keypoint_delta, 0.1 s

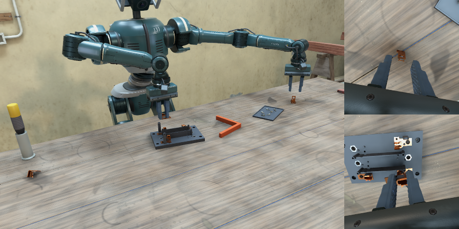R -59 421 971, -1 100 0, -92 -1 -39, 18. L 584 450 1277, 1 100 -1, -93 1 37, 34. Base. Camera 529, -2 40 92, 100 6 0

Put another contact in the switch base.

R548500508493500494509501506 L500500500 B500500500
